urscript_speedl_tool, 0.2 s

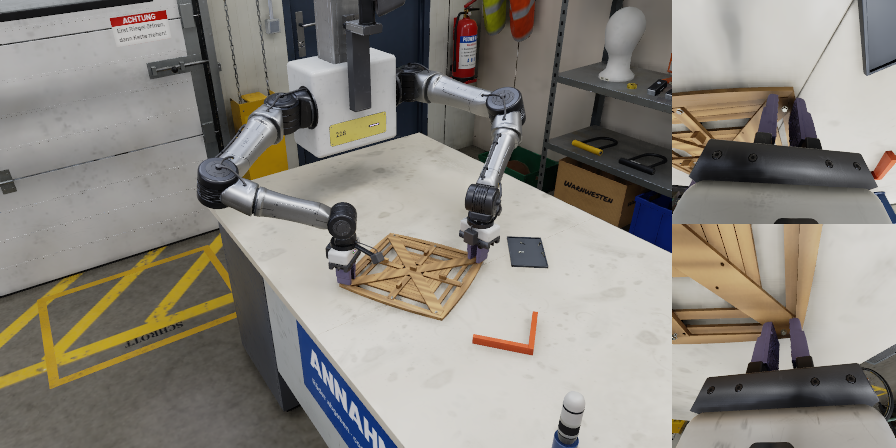R -27 870 1201, 0 100 0, -41 0 -91, 17. L 335 868 1269, 0 100 0, 64 0 -77, 17. Base. Camera 896, -3 51 86, 100 6 0

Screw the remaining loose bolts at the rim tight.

speedl(in_tool([0.007, 0.002, 0.004, 0.00, 0.00, 1.18]), a=5) # right
rq_move(209) # right
speedl(in_tool([0.001, 0.007, 0.005, 0.00, 0.00, 0.00]), a=5) # left
rq_move(208) # left
set_base([0.000, 0.000, 0.00])
